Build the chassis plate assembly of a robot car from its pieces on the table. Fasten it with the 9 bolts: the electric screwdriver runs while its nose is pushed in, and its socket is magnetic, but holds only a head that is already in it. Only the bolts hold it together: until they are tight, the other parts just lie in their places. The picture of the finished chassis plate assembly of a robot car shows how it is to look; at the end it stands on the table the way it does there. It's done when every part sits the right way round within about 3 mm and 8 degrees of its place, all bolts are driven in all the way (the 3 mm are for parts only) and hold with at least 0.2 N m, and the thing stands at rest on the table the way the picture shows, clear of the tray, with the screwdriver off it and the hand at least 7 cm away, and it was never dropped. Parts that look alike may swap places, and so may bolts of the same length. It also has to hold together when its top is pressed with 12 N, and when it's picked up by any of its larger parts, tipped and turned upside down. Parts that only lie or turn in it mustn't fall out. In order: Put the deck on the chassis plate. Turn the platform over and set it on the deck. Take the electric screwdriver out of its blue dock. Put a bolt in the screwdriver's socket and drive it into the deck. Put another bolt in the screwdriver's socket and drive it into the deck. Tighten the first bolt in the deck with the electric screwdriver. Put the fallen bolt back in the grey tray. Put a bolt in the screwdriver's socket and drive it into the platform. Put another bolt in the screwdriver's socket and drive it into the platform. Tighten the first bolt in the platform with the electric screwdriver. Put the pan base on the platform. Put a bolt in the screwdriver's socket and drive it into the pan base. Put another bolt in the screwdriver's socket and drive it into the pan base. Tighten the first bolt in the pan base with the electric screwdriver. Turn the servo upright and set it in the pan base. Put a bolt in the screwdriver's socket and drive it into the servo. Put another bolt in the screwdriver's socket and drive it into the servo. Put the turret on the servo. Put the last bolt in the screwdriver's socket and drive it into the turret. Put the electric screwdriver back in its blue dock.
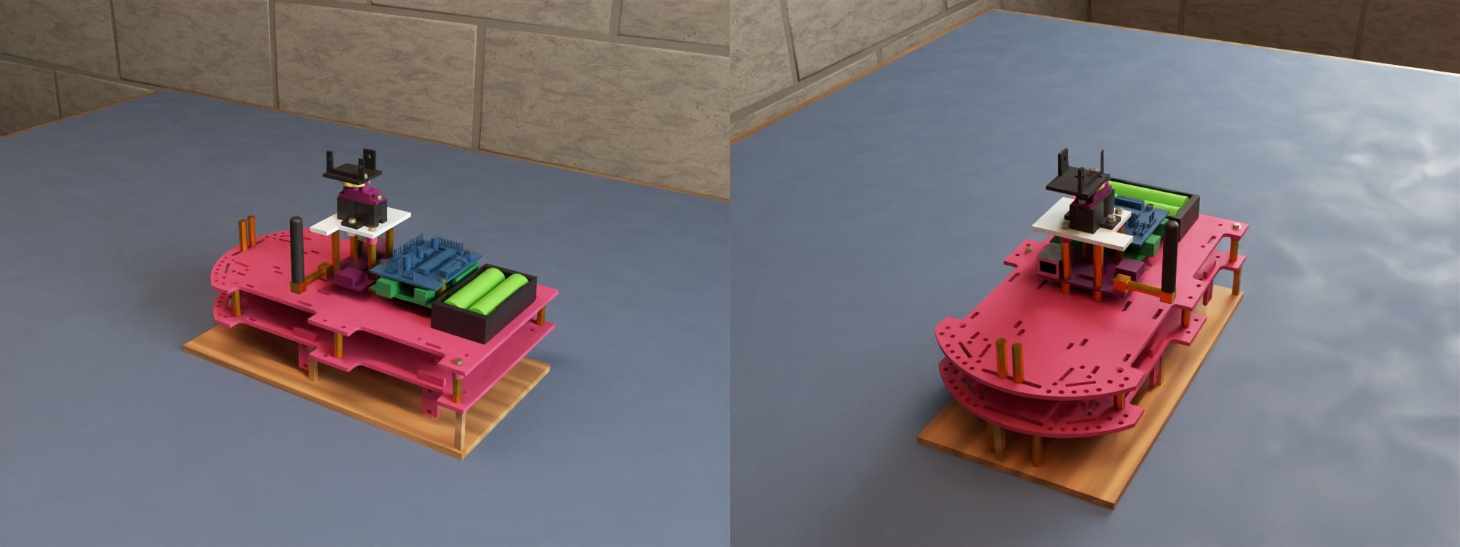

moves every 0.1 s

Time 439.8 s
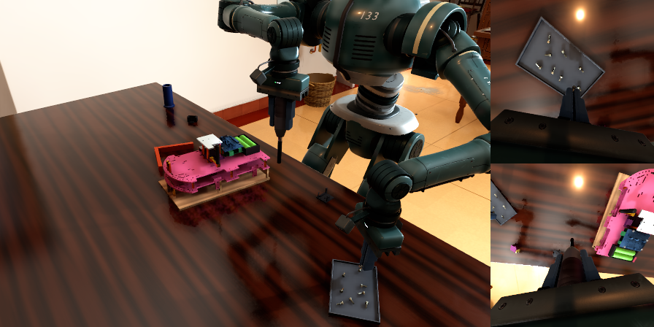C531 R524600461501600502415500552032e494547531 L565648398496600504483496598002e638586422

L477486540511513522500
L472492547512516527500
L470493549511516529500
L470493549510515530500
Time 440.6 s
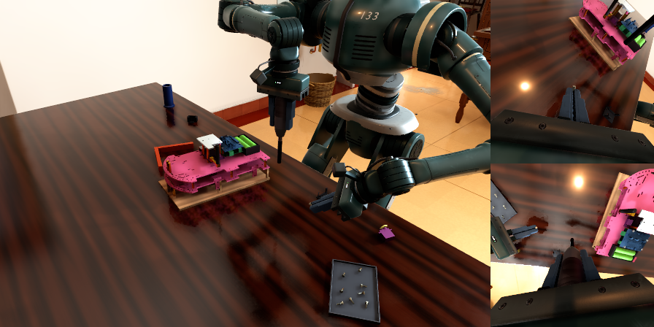C531 R524599461501600502415500552032e494547531 L542640437434562542539481590002e651594430

L475491544503508531500
L478491538502506528500
L481493531502504523500
L482493524501502516500
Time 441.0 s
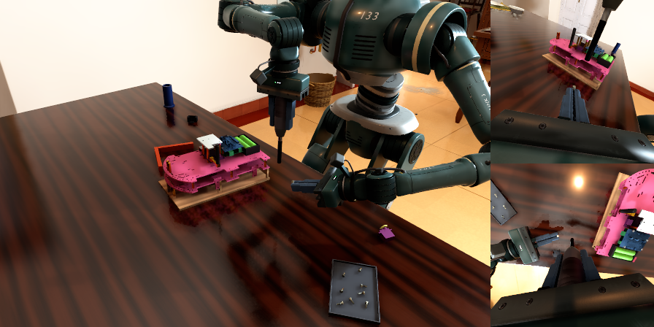C531 R524599461501600502415500552032e494547531 L532637454419530551552496585002e649609441

L482493519500501509500
L483494515500501505500
L486495510
L492497506
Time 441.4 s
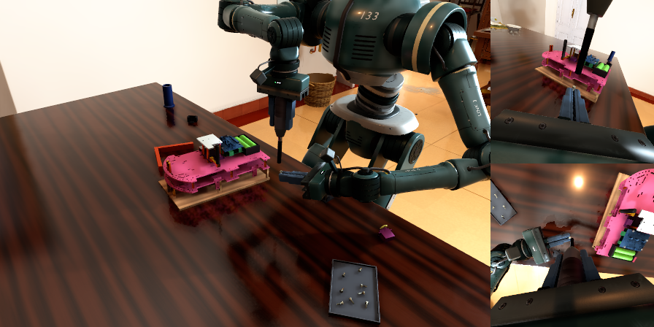C531 R524600461501600502415500552032e494547531 L525634461417522552553501585002e644614444

L497498502
hold
hold
hold
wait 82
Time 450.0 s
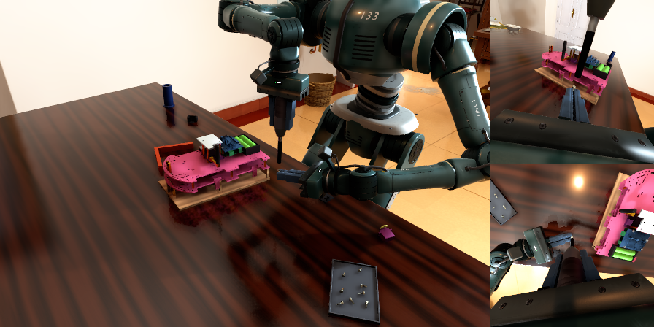C531 R524600461501600502415500552032e494547531 L524634461417522552553501585002e643614444

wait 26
R500504499
R501511499
R501514499
R500512499
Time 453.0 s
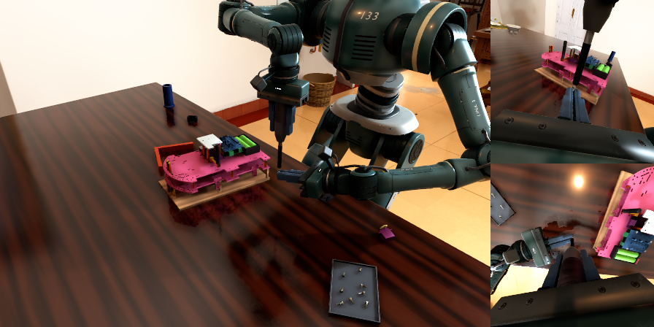C531 R525604461501600502415500552032e494549530 L524634461417522552553501585002e643614444

R500509500
R500507500
hold
hold
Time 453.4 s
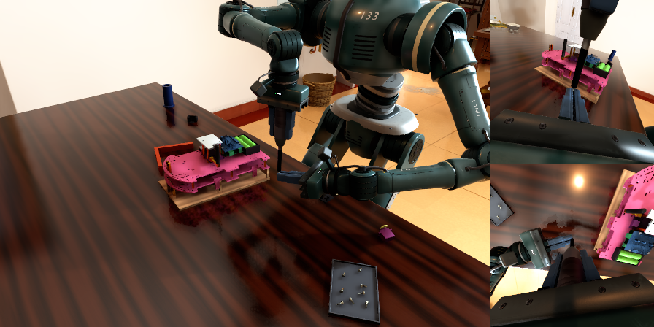C531 R525606461501600502415500552032e494550530 L524635461418523552553501585002e643614444

R500503501
R500504501
R500504500
hold
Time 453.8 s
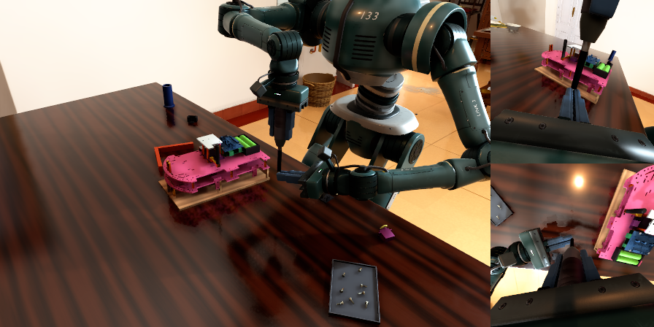C531 R525606461501600502415500552032e494550530 L524634461418523552553501585002e643614444

R501504500
hold
hold
R500504500
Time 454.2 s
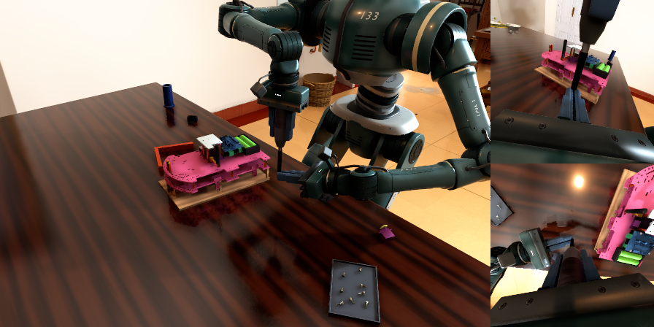C531 R525606461501600502415500552032e494550530 L524634461418523552554501584002e643614444

hold
R501504500
hold
hold
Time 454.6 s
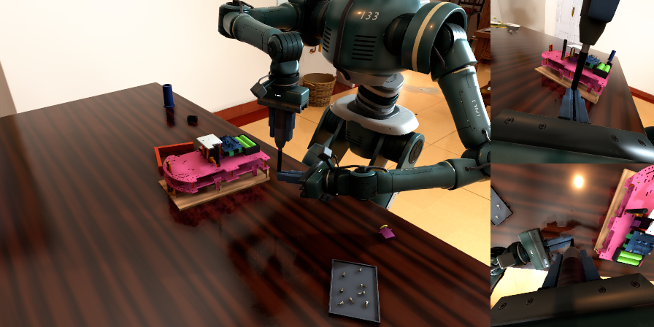C531 R525607461501600502415500552032e494551530 L524634461418523552554501584002e643614444

hold
hold
hold
hold
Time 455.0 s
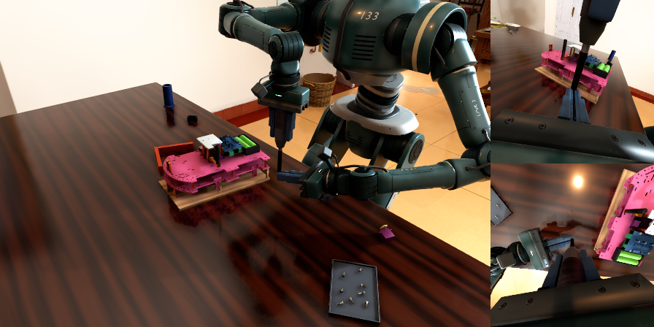C531 R525607461501600502414499552032e494550530 L524634461418523552554501584002e643614444

hold
hold
hold
R501501499
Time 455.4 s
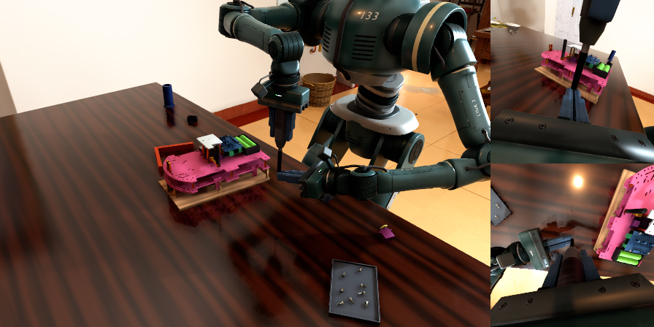C531 R525607461500600502414499552032e495550530 L524634461418523552554501584002e643614444

R500499500
R501499500
hold
hold
hold
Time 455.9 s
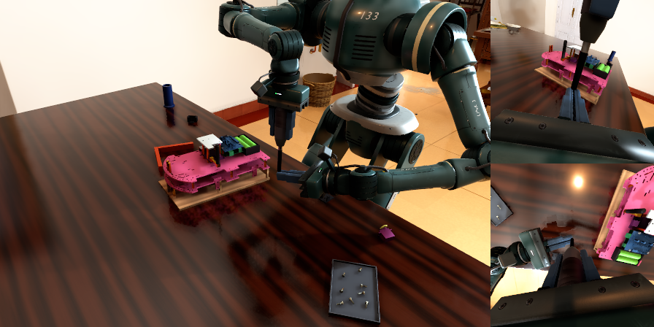C531 R525606461501600502415500552032e494550530 L524634461418523552553501585002e643614444

hold
hold
hold
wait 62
L499499500500500500514
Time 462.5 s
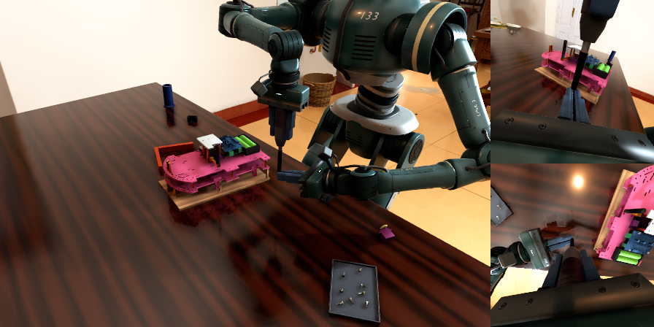C531 R525606461501600502415500552032e494550530 L524634461418523552553501585002e643614444

R501501500 L499499500500500500508
R501500500
R501499500 L500499500
R501497500
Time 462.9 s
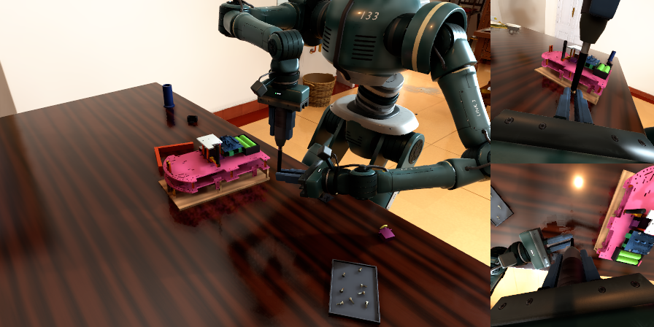C531 R525606461501600502415500552032e494550530 L524634461418523552553501585009e643614444

R501495500
R500491502 L502500499
R498485510 L509499495
R495483520 L517498487500500498503
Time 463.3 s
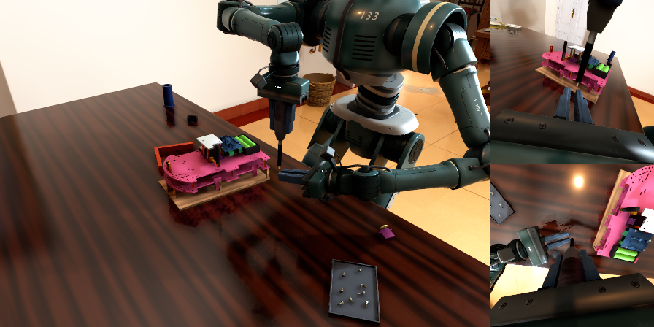C531 R524601463501600502415500552032e493548531 L526633459418523552553501585009e644614444

R492490534 L522502476498499491503
R491500545 L524506466496498483497
R489505550500500500500 L524511458494497476500
R489505548 L524513453493496473500
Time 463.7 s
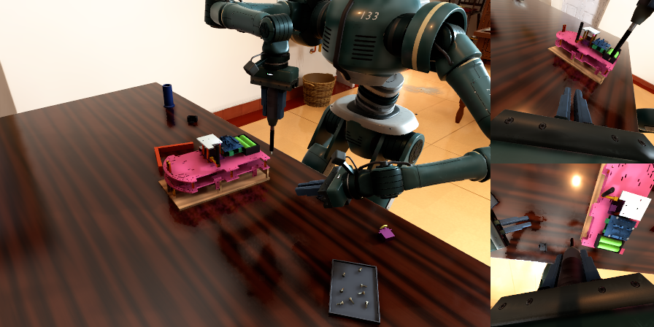C531 R520601482501600501415500552032e483547546 L537636444426548547549492587007e650601434

R491506540 L525514451492495472500
R493508530 L526514450491494472500
R496511517 L528513449490493472500
R499511506 L529513449490493472500
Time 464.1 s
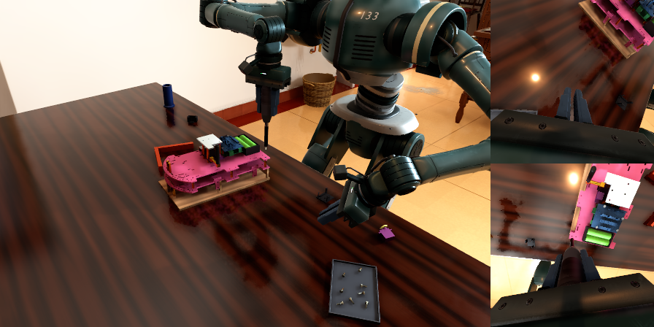C531 R518605493501600501415500552032e478549558 L548642422449580532536486592007e649589426

L528512449490492472500
R501502499 L526512450489492473500
R500500500 L525510453488492475500
L523509457489492477500
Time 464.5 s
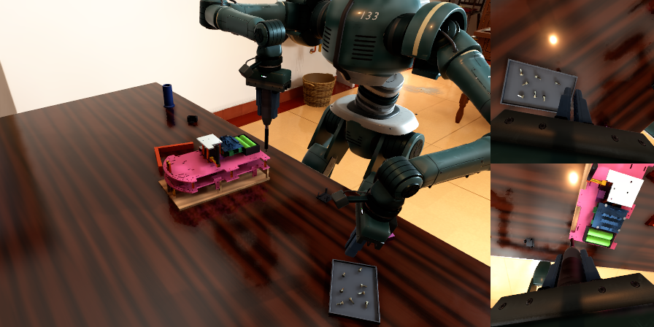C531 R518606493501600501415500552032e478550558 L560646401481597513519491598007e641586422

L519507464490493481500
L515505472492495485500
L511503480494497490500
L507502488496498494500
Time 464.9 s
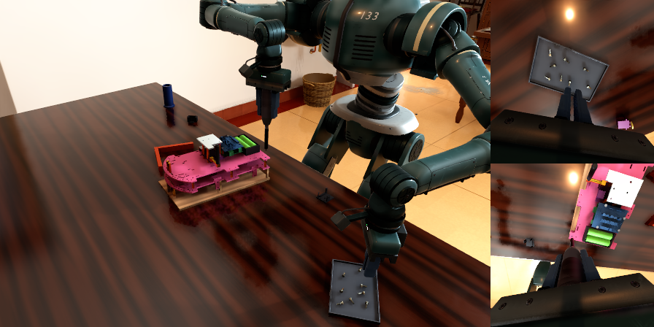C531 R518606493501600501415500552032e478550558 L566648390499600502511498599007e634585421

L503502494
L500500499499500499500
L500500500
hold
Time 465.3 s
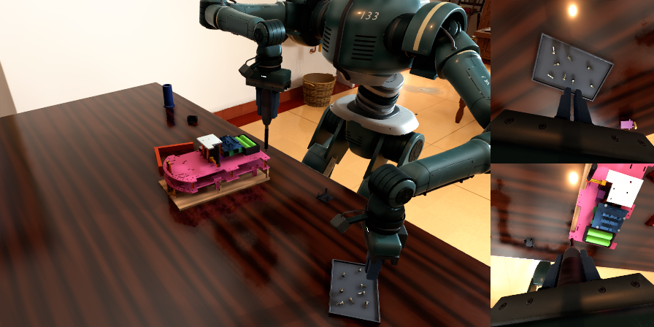C531 R518606493501600501415500552032e478550558 L566648389501600501511499599007e633585420

L500500500
hold
hold
hold
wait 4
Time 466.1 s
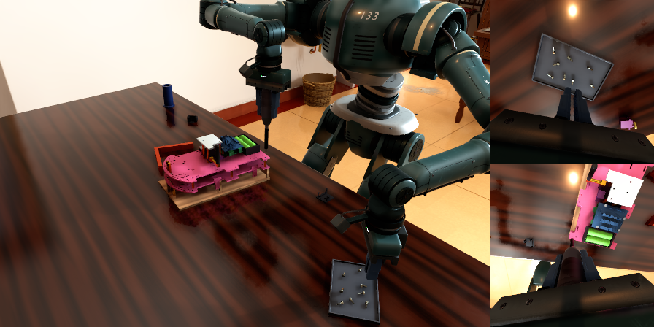C531 R518606493501600501415500552032e478550558 L566648389501600501511499599007e633585420

hold
hold
hold
hold
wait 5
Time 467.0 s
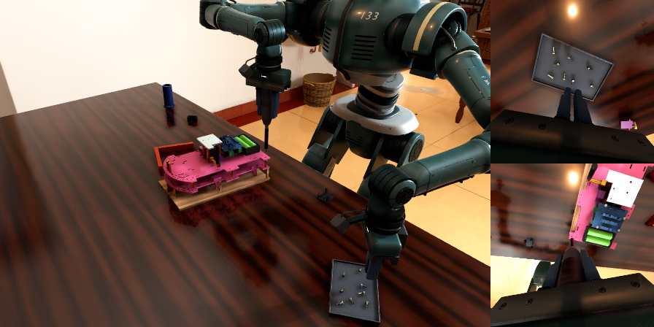C531 R518606493501600501415500552032e478550558 L566648389501600501511499599007e633585420

hold
hold
hold
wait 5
R500501499
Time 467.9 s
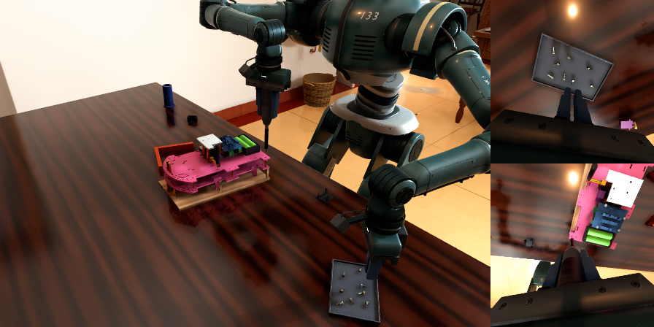C531 R518606493501600501415500552032e478550558 L566648389501600501511499599007e633585420

R499503498
R499504498
R500504499
R500504500
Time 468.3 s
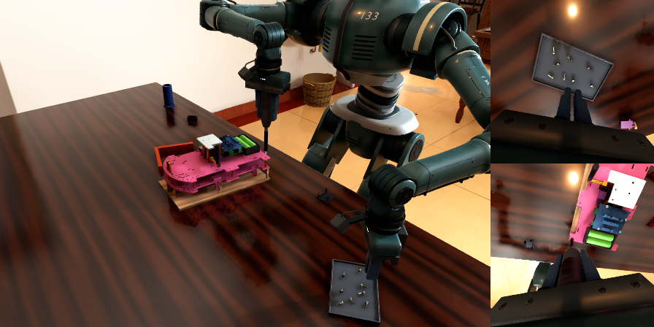C531 R518608492501600501415500552032e478551557 L566648389501600501511499599007e633585420

R500504500
R500503500
R500502500
hold
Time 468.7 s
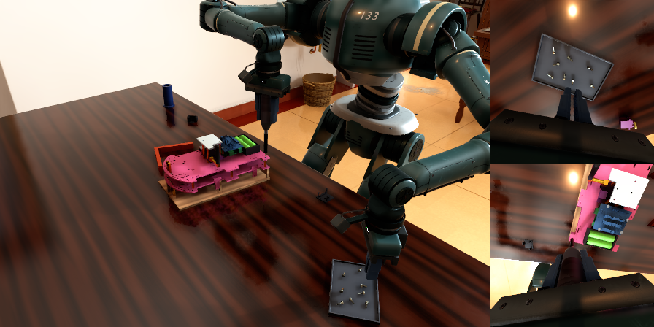C531 R518610492501600501415500552032e478552557 L566648389501600501511499599007e633585420

R500501500
R500501500
R500501500
R501501500
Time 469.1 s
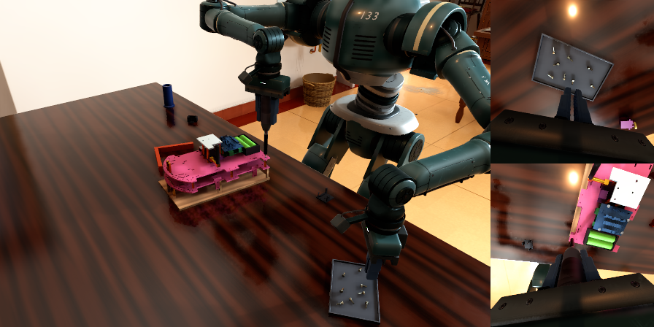C531 R518611492501600501415500552032e478552557 L566648389501600501511499599007e633585420

R501501500
R500501500
R500501500
R500501500
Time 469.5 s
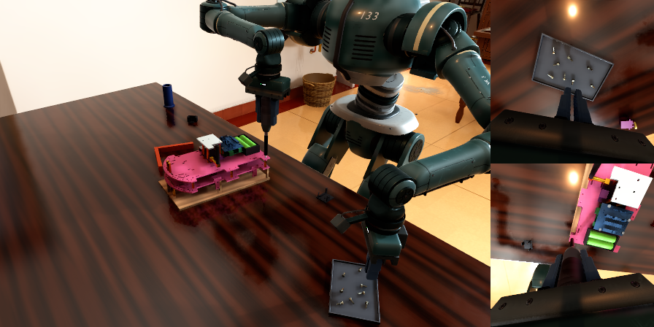C531 R518611492501600501415500552032e478553557 L566648389501600501511499599007e633585420

R500501500
R500501500
R500501500
R500501500
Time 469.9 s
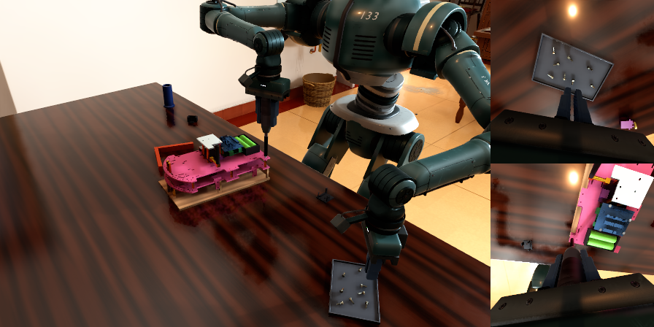C531 R518612492501600501415500552032e478553557 L566648389501600501511499599007e633585420

R500501500
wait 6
Re500527501
Le500501501
R500501500499500500500e500510501
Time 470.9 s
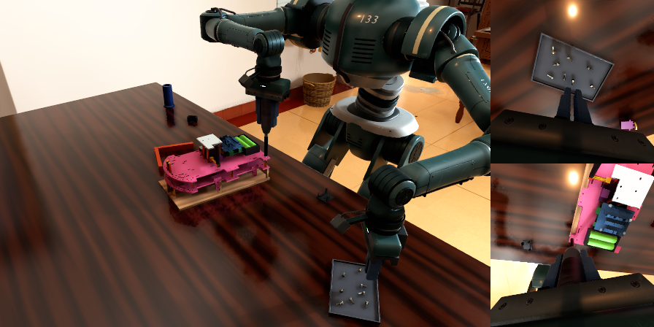C531 R518612492501600501415500552032e478559557 L566648389501600501511499599007e634586420

R500501500
hold
R500500500500500500500
hold
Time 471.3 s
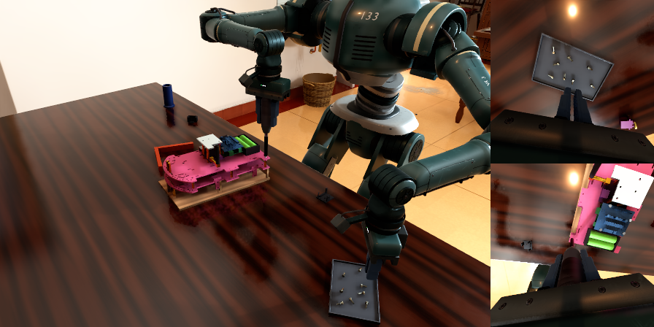C531 R518612492501600501415500552032e478560558 L566648389501600501511499599007e633586421

R500501500
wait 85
R499500500
hold
hold
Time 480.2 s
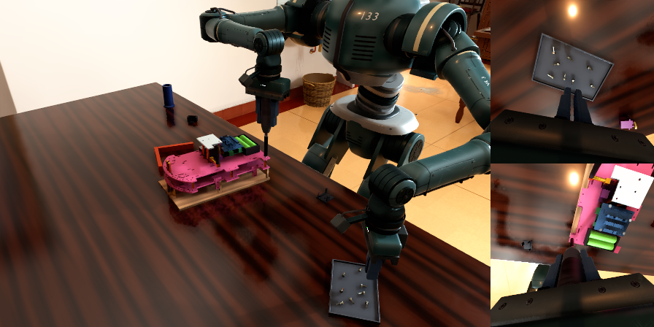C531 R518612492501600501414500552032e478560558 L566648389501600501511499599007e633586421

R499500501
hold
R500499500
hold
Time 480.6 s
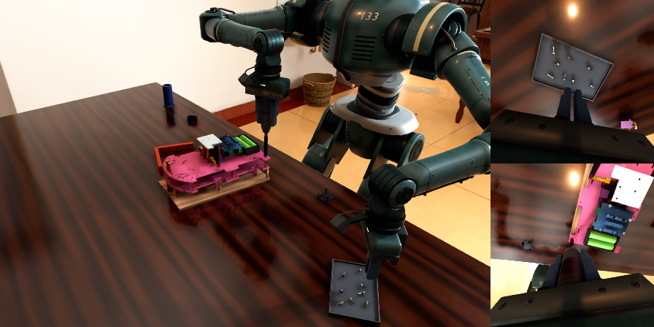C531 R518612493501600500415500552032e478560558 L566648389501600501511499599007e633586421

R500500500
hold
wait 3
Re501507499
hold
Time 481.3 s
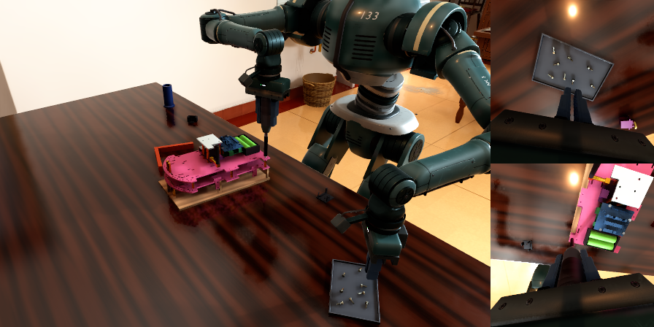C531 R518612493501600501415500552032e478561558 L566648389501600501511499599007e633585421

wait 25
R499501500
R499502500
R499504500
R499506500
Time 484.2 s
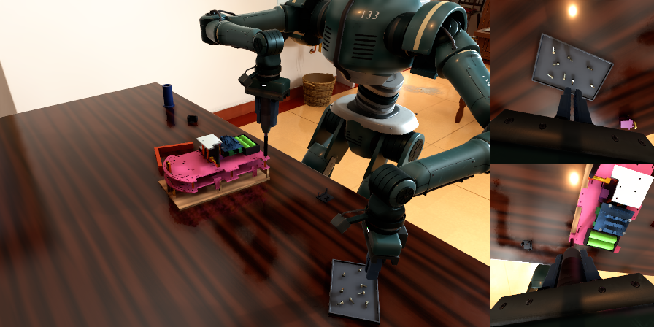C531 R518612493501600501414501552032e478562558 L566648389501600501511499599007e633585421

hold
hold
hold
R500504501
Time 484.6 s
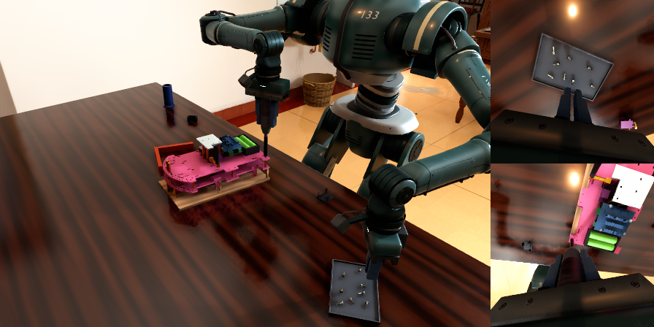C531 R517613492501600500414501552032e478562558 L566648389501600501511499599007e633585421

hold
hold
hold
hold
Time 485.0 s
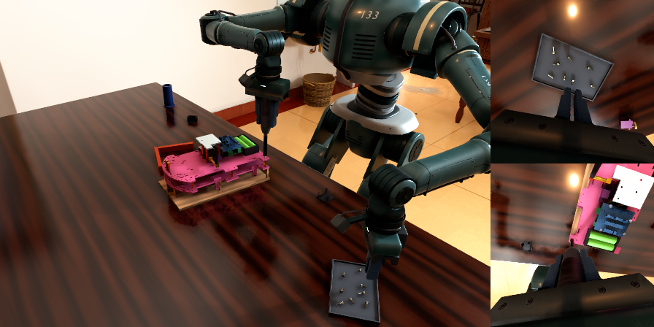C531 R517613492500600500414500552032e478562558 L566648389501600501511499599007e633585421

hold
hold
hold
hold
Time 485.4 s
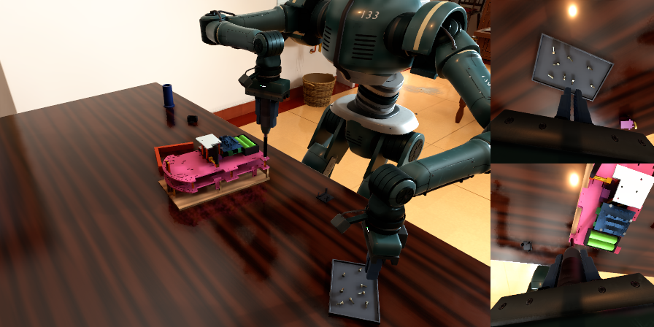C531 R517613493500600500414500552032e478562558 L566648389501600501511499599007e633585421

hold
R500506501
R500505501
hold
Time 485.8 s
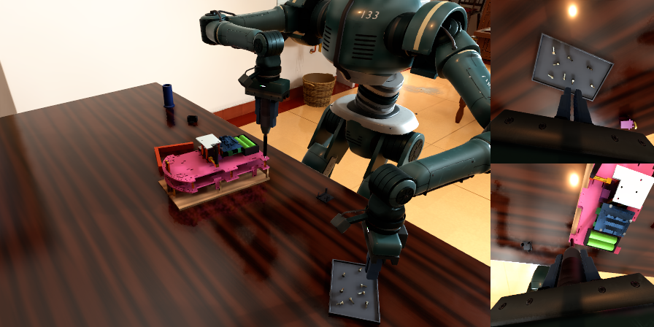C531 R517613492500600500414500552032e478562558 L566648389501600501511499599007e633585421

hold
hold
hold
hold
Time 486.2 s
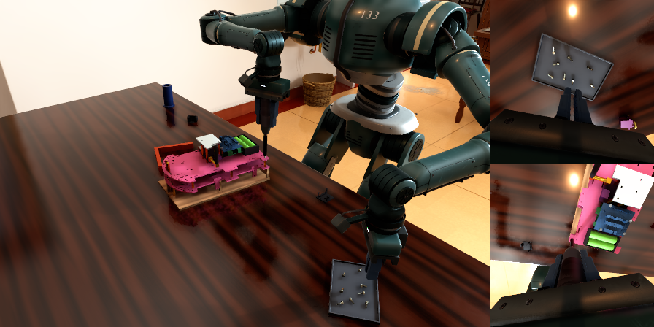C531 R517613493500600500414500552032e478562558 L566648389501600501511499599007e633585421

hold
hold
hold
hold
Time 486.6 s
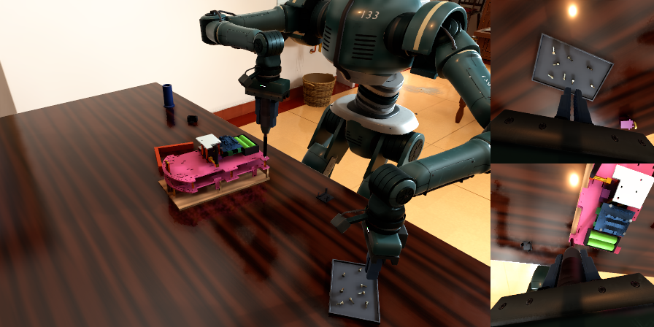C531 R517613493500600500414500552032e478562558 L566648389501600501511499599007e633585421

hold
hold
R499504500
R500504499
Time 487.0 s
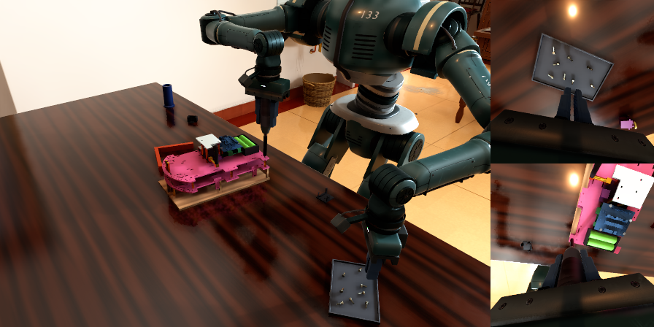C531 R517613492500600500414500552032e478562558 L566648389501600501511499599007e633585421

R501505500
R502505501
R501504502
R500504502
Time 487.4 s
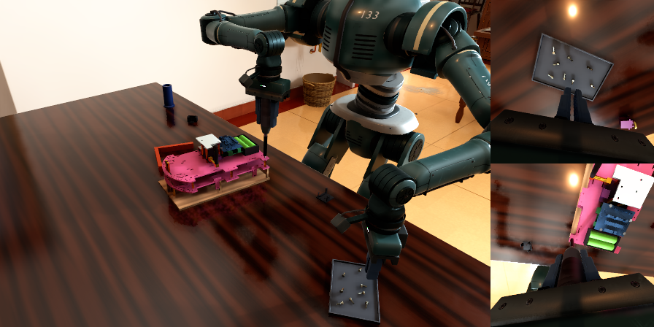C531 R517613492500600500414500552032e478562558 L566648389501600501511499599007e633585421

R499505502
R499505501
R499505500
R500504499
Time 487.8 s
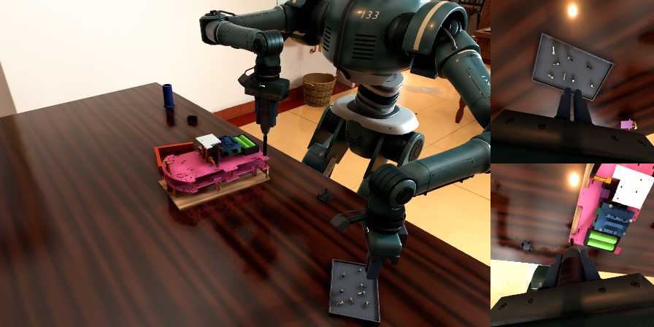C531 R517613493501600500414501552032e478562558 L566648389501600501511499599007e633585421

R502504499
R502504501
R502505502
R500505502
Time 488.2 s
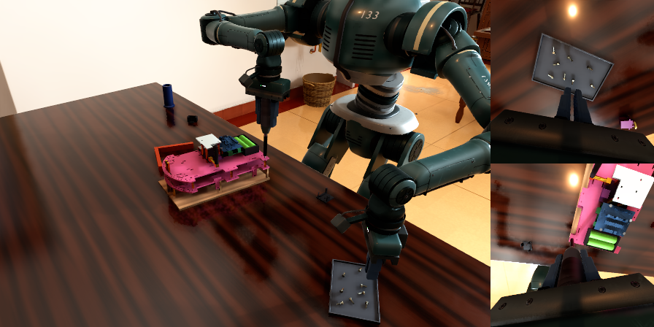C531 R517613493500600500414500552032e478562558 L566648389501600501511499599007e633585421

R499505502
hold
R500505500
hold
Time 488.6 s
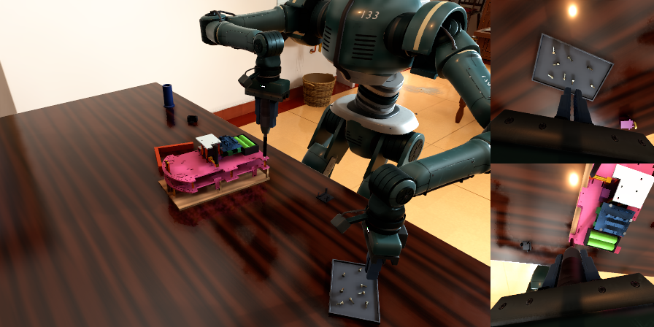C531 R517613493500600500414500552031e478562558 L566648389501600501511499599007e633585421

hold
hold
hold
hold
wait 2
